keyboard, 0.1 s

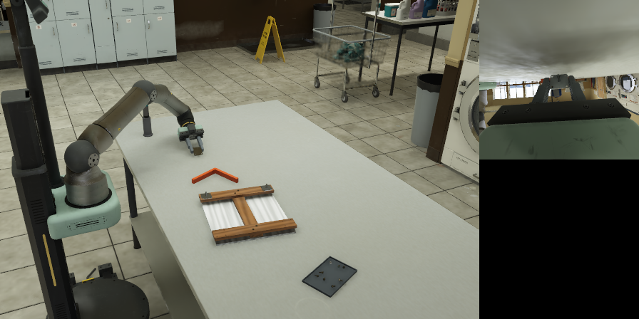R -187 896 1863, 34 47 -81, 92 0 39, 37. Base. Camera 919, 0 45 89, 100 0 0

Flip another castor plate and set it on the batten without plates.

> d3 r11 i5 j2 x10
